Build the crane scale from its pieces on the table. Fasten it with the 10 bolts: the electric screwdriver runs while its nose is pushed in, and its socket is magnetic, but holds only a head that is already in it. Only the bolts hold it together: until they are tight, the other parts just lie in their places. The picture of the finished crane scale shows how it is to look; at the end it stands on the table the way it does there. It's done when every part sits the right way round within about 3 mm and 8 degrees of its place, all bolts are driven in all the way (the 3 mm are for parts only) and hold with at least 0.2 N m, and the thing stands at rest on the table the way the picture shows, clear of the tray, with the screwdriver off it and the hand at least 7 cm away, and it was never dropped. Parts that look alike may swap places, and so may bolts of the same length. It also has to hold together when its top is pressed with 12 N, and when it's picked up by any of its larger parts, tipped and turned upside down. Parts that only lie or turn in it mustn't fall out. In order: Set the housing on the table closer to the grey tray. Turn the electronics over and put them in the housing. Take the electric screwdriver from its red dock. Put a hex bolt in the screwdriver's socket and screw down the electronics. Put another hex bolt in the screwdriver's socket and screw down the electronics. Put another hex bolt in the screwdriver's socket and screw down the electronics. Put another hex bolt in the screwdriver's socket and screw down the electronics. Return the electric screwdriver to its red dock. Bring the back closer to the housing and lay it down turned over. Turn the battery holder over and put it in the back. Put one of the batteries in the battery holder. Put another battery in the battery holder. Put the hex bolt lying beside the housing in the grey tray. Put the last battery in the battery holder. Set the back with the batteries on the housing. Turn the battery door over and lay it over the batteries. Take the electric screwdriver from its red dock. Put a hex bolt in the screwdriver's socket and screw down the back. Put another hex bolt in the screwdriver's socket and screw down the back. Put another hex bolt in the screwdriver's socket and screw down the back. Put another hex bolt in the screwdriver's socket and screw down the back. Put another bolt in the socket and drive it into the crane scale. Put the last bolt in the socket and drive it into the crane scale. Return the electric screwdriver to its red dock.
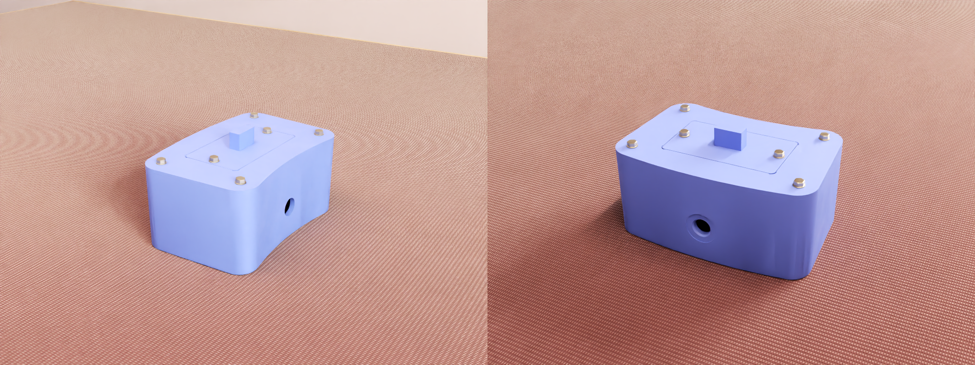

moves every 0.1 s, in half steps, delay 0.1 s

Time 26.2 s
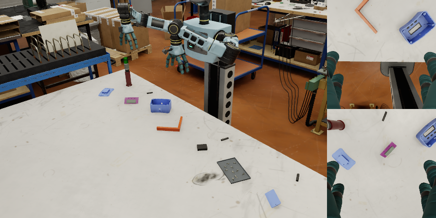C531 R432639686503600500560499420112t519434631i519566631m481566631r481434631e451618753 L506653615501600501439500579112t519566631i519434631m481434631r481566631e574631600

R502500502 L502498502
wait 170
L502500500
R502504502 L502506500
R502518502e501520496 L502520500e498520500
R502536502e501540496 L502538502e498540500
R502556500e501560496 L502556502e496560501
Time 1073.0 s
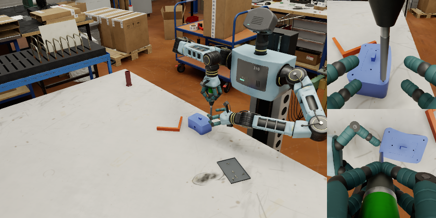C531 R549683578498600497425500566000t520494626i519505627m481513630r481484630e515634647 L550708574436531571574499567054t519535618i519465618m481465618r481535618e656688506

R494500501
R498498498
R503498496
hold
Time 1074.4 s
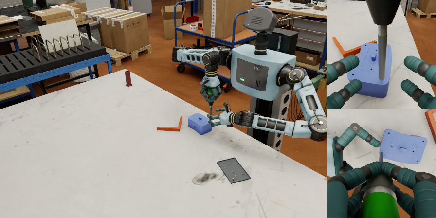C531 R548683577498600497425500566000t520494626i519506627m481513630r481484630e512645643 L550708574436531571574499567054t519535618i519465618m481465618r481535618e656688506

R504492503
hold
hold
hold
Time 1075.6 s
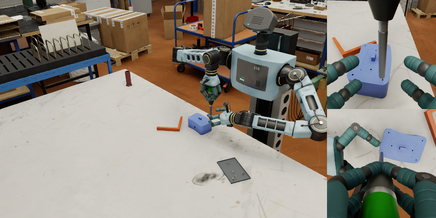C531 R548682577498600497425500566000t520494626i519506627m481513630r481484630e512645643 L550708574436531571574499567054t519535618i519465618m481465618r481535618e656688506

hold
hold
hold
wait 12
R502498502
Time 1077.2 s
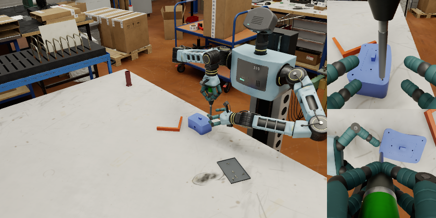C531 R548682577498600497425500566000t520494626i519506627m481513630r481484630e512645643 L550708574436531571574499567054t519535618i519465618m481465618r481535618e656688506

R499502504
R499504504
R501506504
R501506504
R502506502
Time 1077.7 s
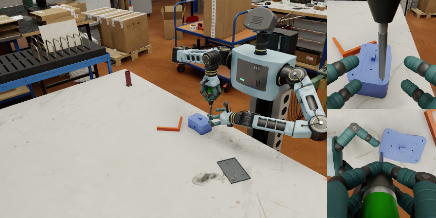C531 R548683578498600497425500566000t520494626i519506627m481513630r481484630e512646643 L550708574436531571574499567054t519535618i519465618m481465618r481535618e656688506

R502506500
R502498502
hold
hold
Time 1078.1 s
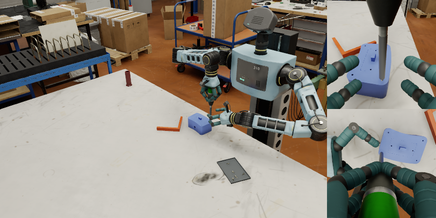C531 R548683578498600497425500566000t520495626i519505627m481513630r481484630e512646643 L550708574436531571574499567054t519535618i519465618m481465618r481535618e656688506

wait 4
R502498500
hold
R502498498
R504498501
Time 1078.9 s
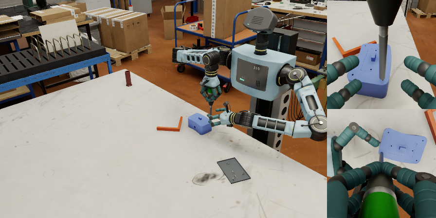C531 R548683578498600497425500566000t520495626i519506627m481513630r481484630e512646643 L550708574436531571574499567054t519535618i519465618m481465618r481535618e656688506

hold
R503500505
hold
R499498504
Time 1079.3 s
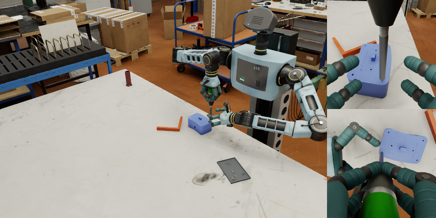C531 R549683578498600497425500566000t520494626i519505626m481513630r481484630e512646643 L550708574436531571574499567054t519535618i519465618m481465618r481535618e656688506

hold
R498500502
hold
R498498500
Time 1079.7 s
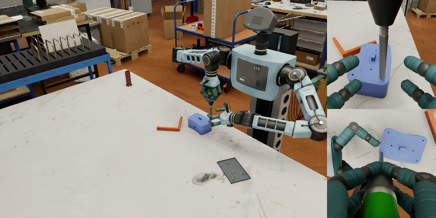C531 R548683578498600497425500566000t520494626i519505626m481513630r481484630e512646644 L550708574436531571574499567054t519535618i519465618m481465618r481535618e656688506

R500498498
R502498498
hold
R506500501
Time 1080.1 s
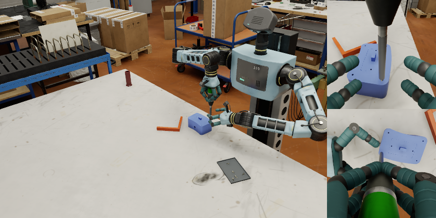C531 R548683577498600498425500566000t520495626i519505627m481513630r481484630e512646643 L550708574436531571574499567054t519535618i519465618m481465618r481535618e656688506

R506500503
R505498507
hold
R499500506
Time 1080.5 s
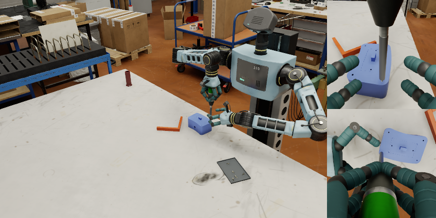C531 R549683578498600497425500566000t520494626i519505626m481513630r481484630e512646643 L550708574436531571574499567054t519535618i519465618m481465618r481535618e656688506

R497500506
R496498501
R496498499
R496498497
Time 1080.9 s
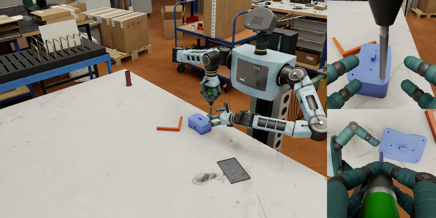C531 R548683578498600497425500566000t520494626i519505626m481513630r481484630e512646644 L550708574436531571574499567054t519535618i519465618m481465618r481535618e656688506

R501500496
R505500497
R506498499
R504498503
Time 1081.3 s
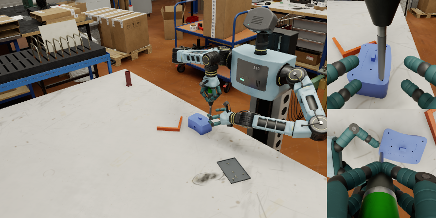C531 R548683577498600498425500566000t520495626i519505626m481513630r481484630e512646643 L550708574436531571574499567054t519535618i519465618m481465618r481535618e656688506

hold
R501498506
hold
hold
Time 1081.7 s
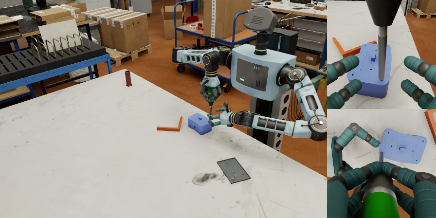C531 R548683577498600497425500566000t520494626i519505626m481513630r481484630e512646643 L550708574436531571574499567054t519535618i519465618m481465618r481535618e656688506

R502498502
hold
Re499546484
hold
R500500498
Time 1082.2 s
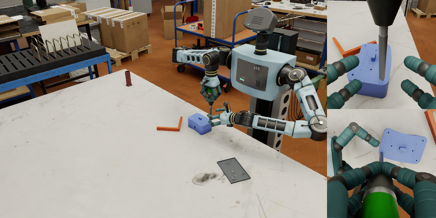C531 R548683578498600497425500566000t520494626i519505626m481513630r481484630e512647643 L550708574436531571574499567054t519535618i519465618m481465618r481535618e656688506

hold
R504498499
hold
R506500503
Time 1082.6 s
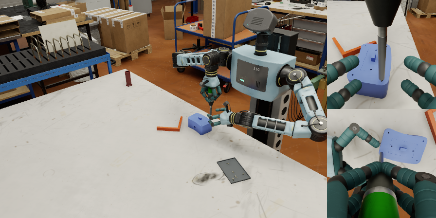C531 R548683577498600498425500566000t520495626i519505626m481513630r481484630e512652641 L550708574436531571574499567054t519535618i519465618m481465618r481535618e656689506

R505500505
R503498507
R500498508
R498500508
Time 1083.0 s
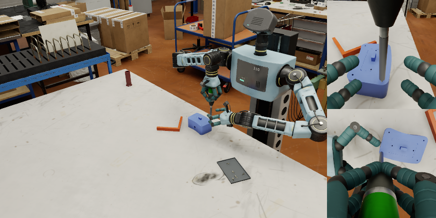C531 R549683578498600497425500566000t520494626i519505626m481513630r481484630e512652641 L550708574436531571574499567054t519535618i519465618m481465618r481535618e656689506

R497500507
R495498505
R496500501
R496498499
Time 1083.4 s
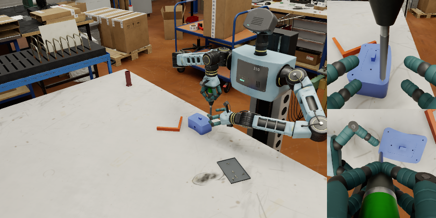C531 R548683578498600497425500566000t520494626i519505626m481512630r481484630e512652642 L550708574436531571574499567054t519535618i519465618m481465618r481535618e656689506

R499498496
hold
R503498496
R503498496
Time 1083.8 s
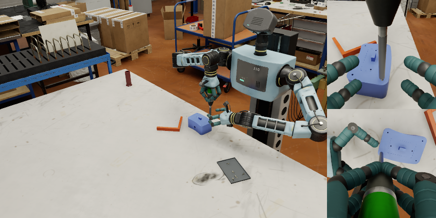C531 R548683578498600498425500566000t520494626i519505626m481512630r481484630e512652642 L550708574436531571574499567054t519535618i519465618m481465618r481535618e656689506

R505500497
R508500500
R508500502
R507500505
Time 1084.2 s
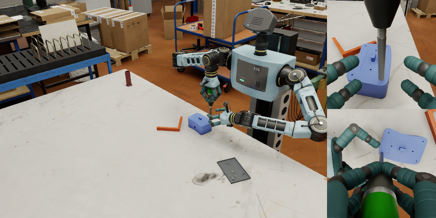C531 R548684577498600498425500566000t520495626i519505626m481512630r481484630e512652641 L550708574436531571574499567054t519535618i519465618m481465618r481535618e656689506

R505500507
R504500509
R500500508
R498500508
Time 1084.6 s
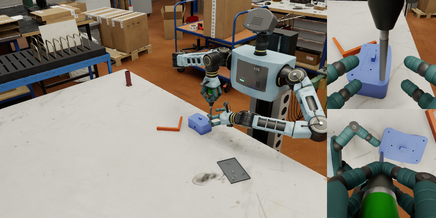C531 R549684578497600498425500566000t520495626i519505626m481512630r481484630e512652641 L550708574436531571574499567054t519535618i519465618m481465618r481535618e656689506

R495500505
R493500503
R494500499
R498500498
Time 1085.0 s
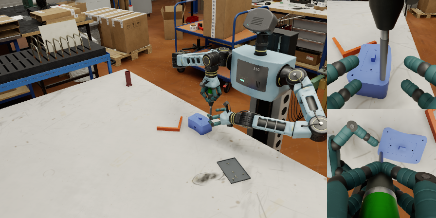C531 R548684578498600497425500566000t520494626i519505626m481512630r481484630e512653642 L550708574436531571574499567054t519535618i519465618m481465618r481535618e656689506

R503498496
R504498499
hold
hold
